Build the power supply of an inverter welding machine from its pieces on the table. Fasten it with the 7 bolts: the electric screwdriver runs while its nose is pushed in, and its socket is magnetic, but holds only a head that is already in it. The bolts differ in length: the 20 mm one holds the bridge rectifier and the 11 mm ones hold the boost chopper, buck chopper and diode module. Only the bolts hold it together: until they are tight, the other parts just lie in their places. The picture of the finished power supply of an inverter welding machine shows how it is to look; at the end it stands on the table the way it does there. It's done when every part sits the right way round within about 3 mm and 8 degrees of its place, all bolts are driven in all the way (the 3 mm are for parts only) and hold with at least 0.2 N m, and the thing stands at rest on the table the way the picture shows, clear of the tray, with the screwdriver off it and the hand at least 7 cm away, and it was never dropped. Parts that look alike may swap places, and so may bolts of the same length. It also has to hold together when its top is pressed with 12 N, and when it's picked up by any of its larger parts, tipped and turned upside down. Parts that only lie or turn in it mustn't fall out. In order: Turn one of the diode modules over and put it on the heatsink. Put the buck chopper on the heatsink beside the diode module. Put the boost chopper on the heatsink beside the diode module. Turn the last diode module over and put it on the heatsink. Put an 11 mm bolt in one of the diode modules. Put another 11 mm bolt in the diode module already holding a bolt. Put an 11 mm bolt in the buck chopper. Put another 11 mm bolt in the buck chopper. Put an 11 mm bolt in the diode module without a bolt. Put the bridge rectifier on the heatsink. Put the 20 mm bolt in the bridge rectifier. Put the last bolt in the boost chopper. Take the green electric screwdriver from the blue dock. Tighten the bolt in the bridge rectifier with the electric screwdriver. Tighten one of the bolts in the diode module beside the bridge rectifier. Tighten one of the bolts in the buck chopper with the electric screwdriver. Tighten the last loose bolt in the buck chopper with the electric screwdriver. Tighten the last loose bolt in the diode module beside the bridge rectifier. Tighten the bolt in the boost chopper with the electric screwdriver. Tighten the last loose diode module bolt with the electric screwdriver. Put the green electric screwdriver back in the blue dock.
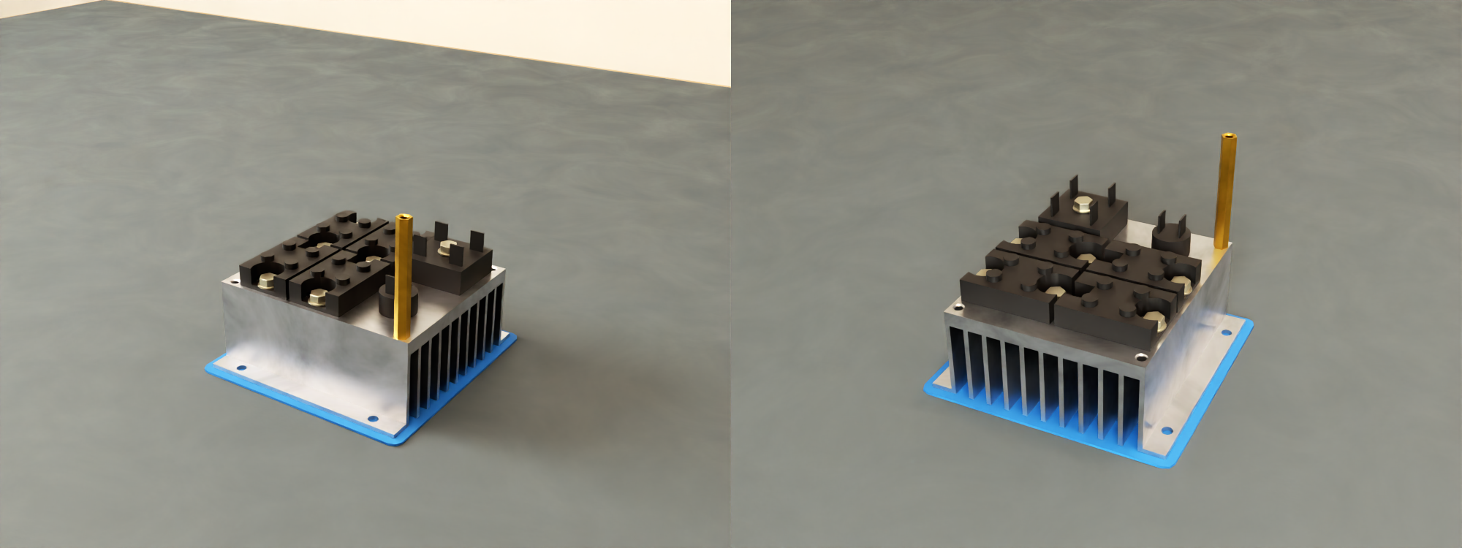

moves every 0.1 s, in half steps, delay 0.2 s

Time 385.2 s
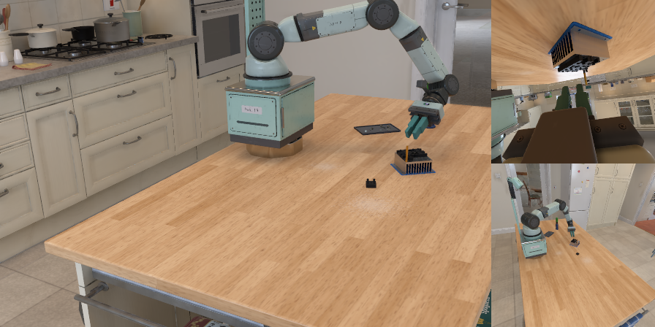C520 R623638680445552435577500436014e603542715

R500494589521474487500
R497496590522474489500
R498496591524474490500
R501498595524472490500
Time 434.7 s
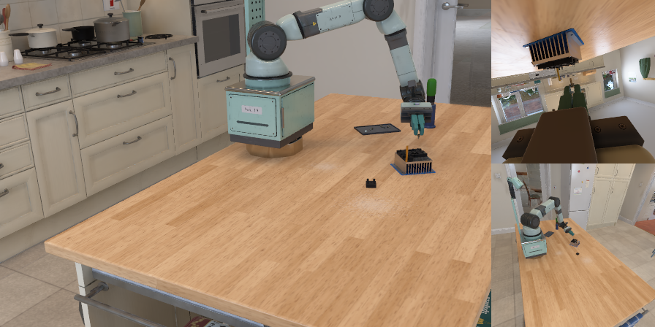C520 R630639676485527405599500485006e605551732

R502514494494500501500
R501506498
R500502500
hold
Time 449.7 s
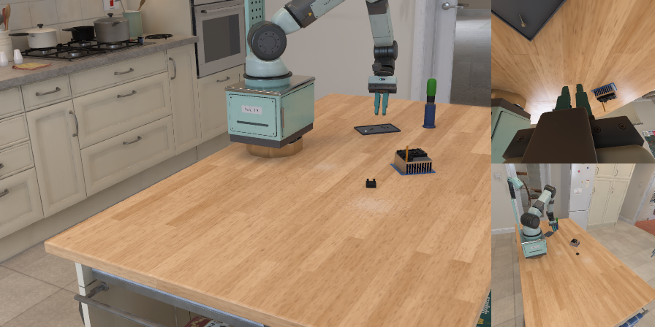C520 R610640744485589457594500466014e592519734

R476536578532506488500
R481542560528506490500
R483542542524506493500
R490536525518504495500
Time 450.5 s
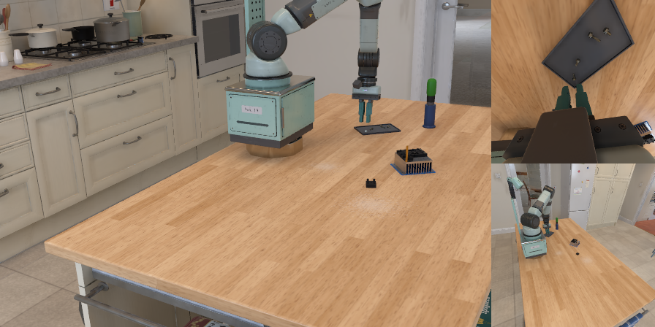C520 R604653764494599487591500460014e592521738

hold
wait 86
R499506497500502500500
R500512493
R499520487500504500500
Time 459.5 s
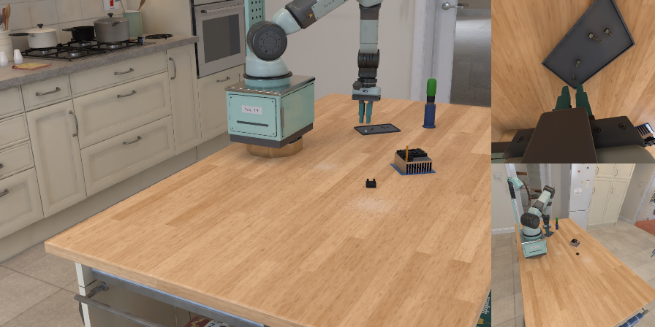C520 R604653763494599487591500460014e592522738

R499524487500506500500
R498524492
R501522496
R501516498
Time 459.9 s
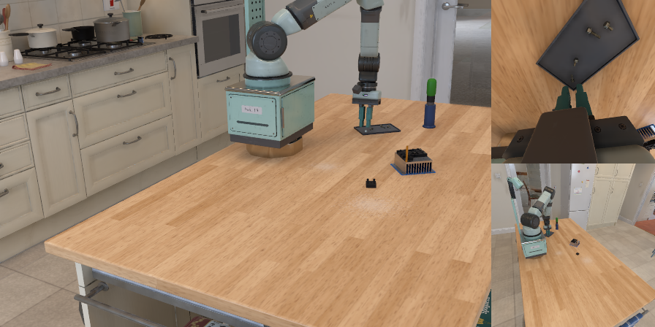C520 R604657761494599488590500457014e594524738

R501510498
hold
R500502500
R500502500
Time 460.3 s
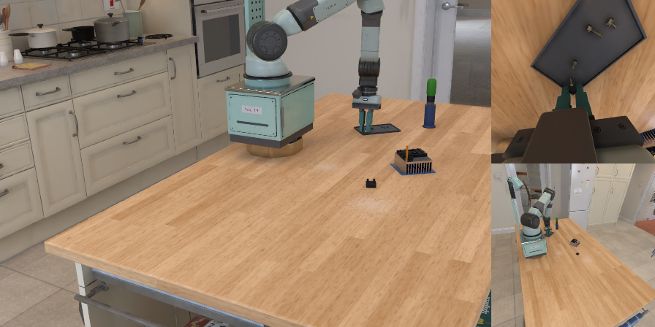C520 R604661760494599487590500456014e595527740

hold
hold
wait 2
R500500500500500500486
hold
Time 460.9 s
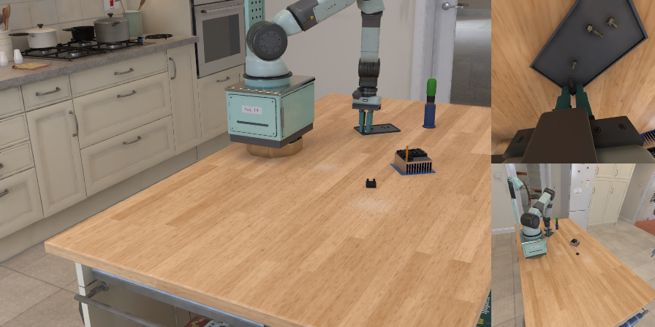C520 R604661760494599488590500456014e595527740

hold
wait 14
R500492500
R500482500498500499500
R500462493493498503500
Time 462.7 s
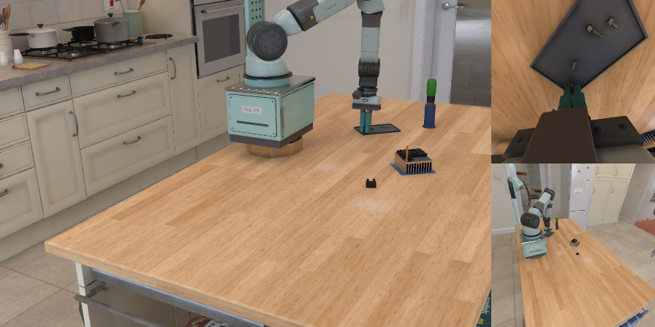C520 R604661760494599487590500456006e595527740

R502444482487494505500
R510434464479490510500
R516434445473486511500
R520442429470486511500
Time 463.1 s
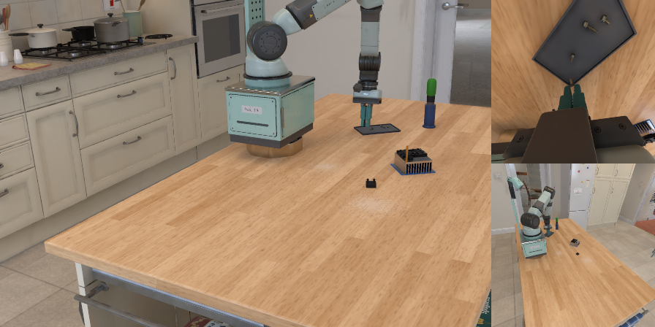C520 R604653759493598483591499458006e593522737

R521450420468486512500
R520464414466486511500
R522470408467484509500
R522476404467484509500e505506493
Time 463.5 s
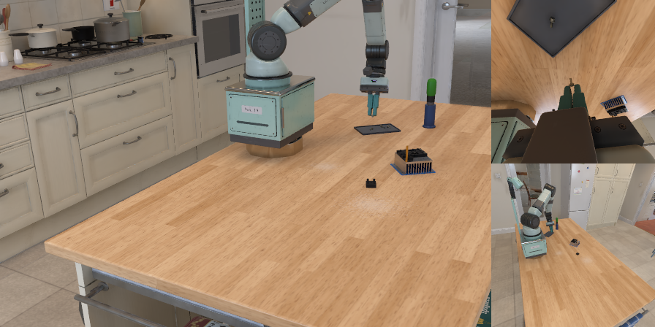C520 R607641745487592462595500468006e590517733

R522480404467484506500
R522486404465484505500
R522492404467484506500
R522498404468486505500
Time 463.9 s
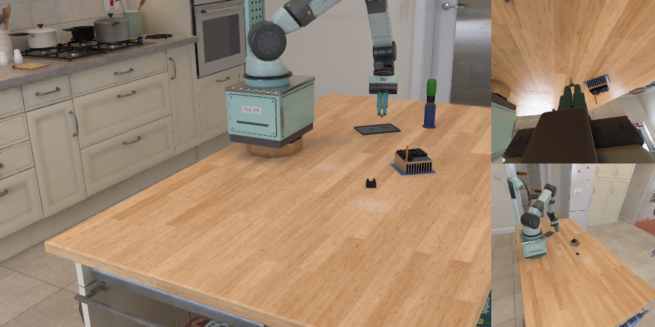C520 R612635722488577438598500480006e591518732

R523500402466486503500
R523502407466484501500
R522502408466484501500
R521508413468484500500
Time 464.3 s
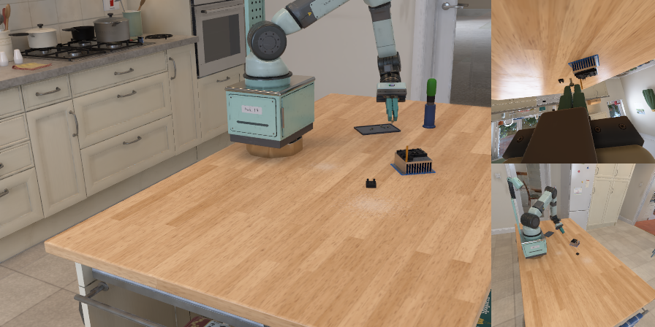C520 R617634701492559420600500490006e595525733

R521514415467484499500
R519520426468484497500e525566505
R517524436471486497500
R513528453475488497500
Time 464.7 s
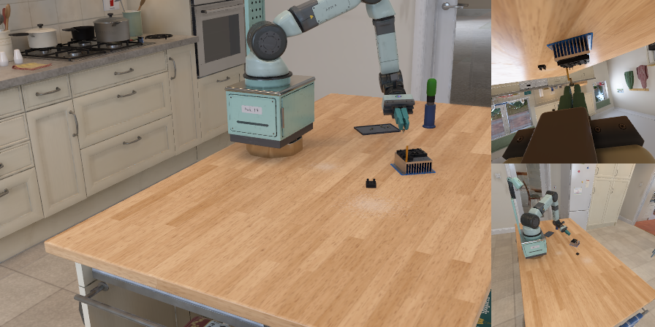C520 R621636684500540409600500500006e599533735

R510526471479490498500
R506522485487492498500
R503516492494496498500
R499510497
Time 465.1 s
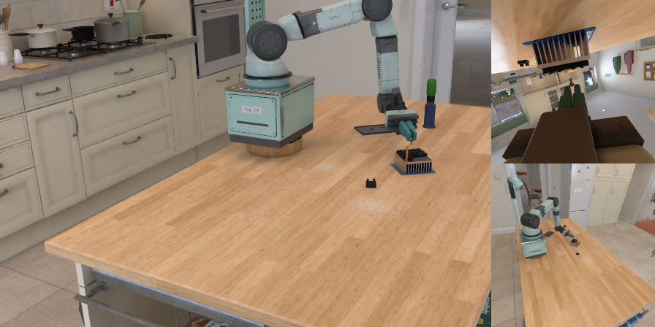C520 R624641673510521403599500510006e604550737

hold
R500500500500500500500
hold
hold
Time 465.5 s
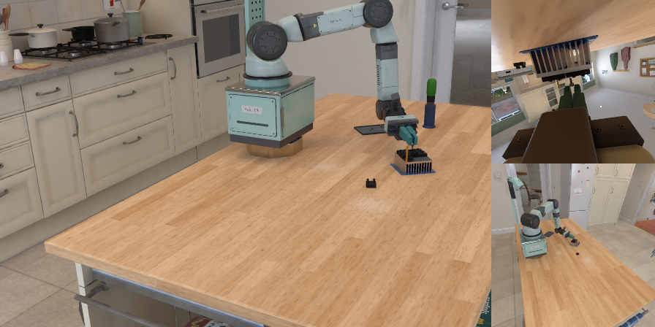C520 R624643673511519402599500511006e604551737

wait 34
R499504502
R499508502
R499512502
R500516500
R499516502
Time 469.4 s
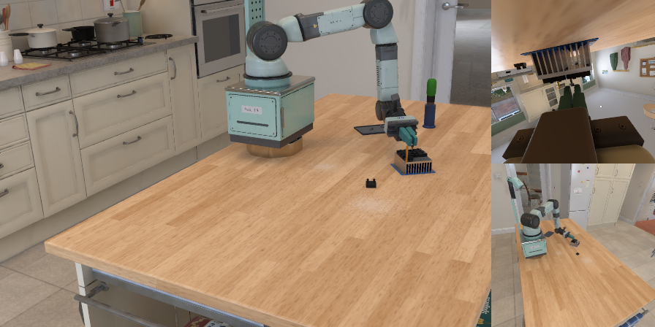C520 R624644673511519402599500511006e604553737

R499510502
R500504500
R500502500
hold
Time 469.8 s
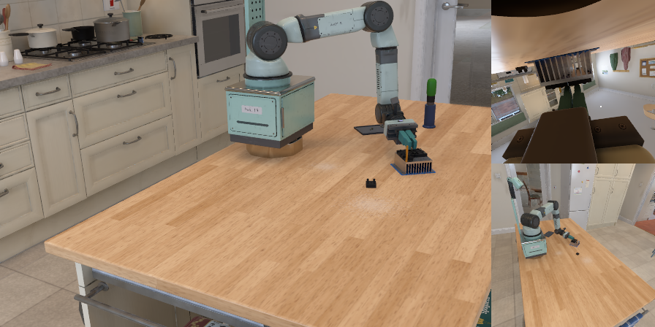C520 R624647673511519402599499511006e604555737

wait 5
R500502500
hold
hold
hold
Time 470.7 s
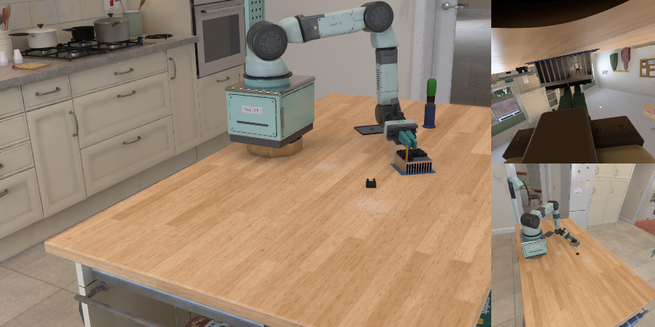C520 R624647673511519402599500511006e604555737

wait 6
R500502500500500500515
R500502500500500500504
hold
hold
hold
hold
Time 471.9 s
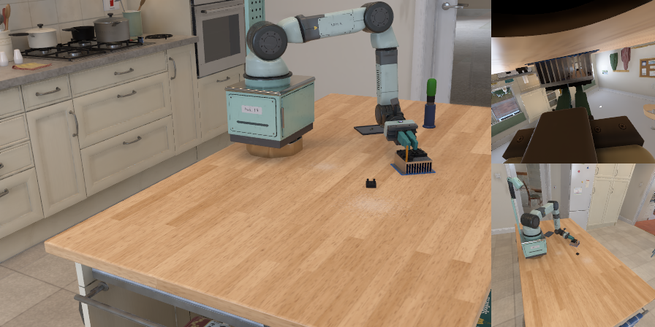C520 R624647673511519402599499511011e605556737

hold
hold
hold
hold
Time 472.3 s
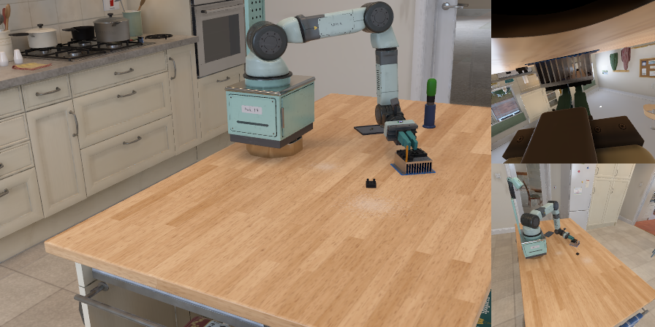C520 R624647673511519402599499511011e605556737

hold
hold
hold
hold
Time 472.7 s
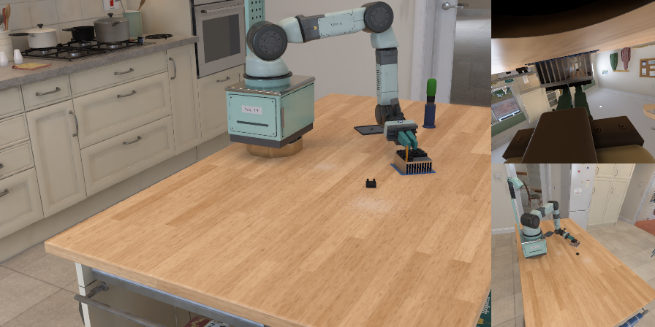C520 R624647673511519402599499511011e605556737

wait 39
R499496502
R499490502503498502500
R502484501511496502500
R503480502521490502500
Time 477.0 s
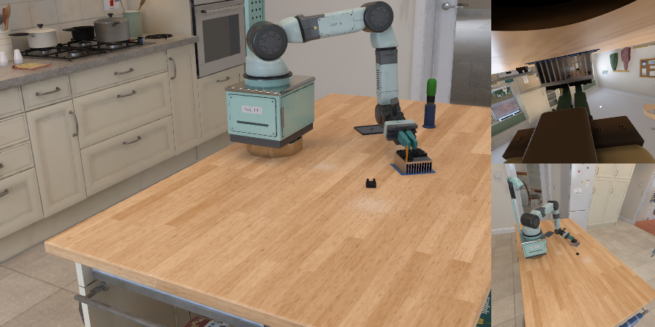C520 R623646674511520403599500512010e604554737

R504480508527486504503
R505484513532484507500
R506486516533484508500
R508488517533484508500
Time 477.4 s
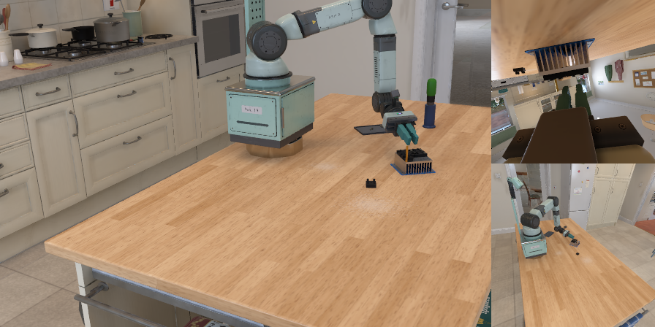C520 R624642675519538409598500521013e601540734

R507488522532482510500
R507490524531482511500
R508492527529482510500
R507492529529482510500
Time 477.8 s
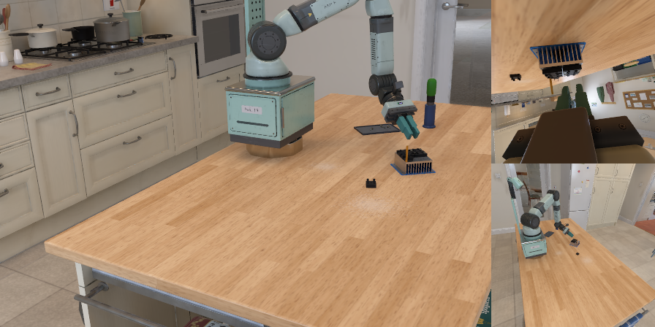C520 R626640680527559424594500533013e596525727

R506490531530480513500
R509490533529480515500
R510492536526480515500
R508494537526478515500
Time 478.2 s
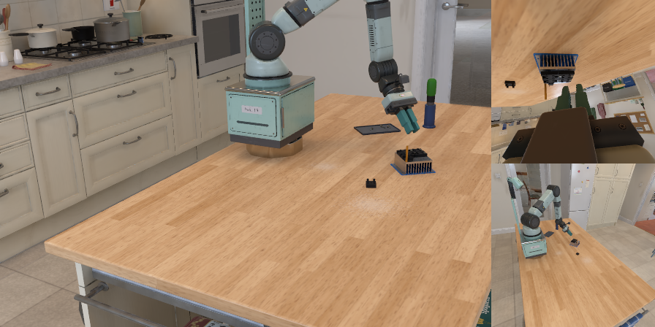C520 R627638685530574440589500545013e591517722

R509494543525476517500
R508494544522476517500
R507494551522476517500
R504496551520474516500
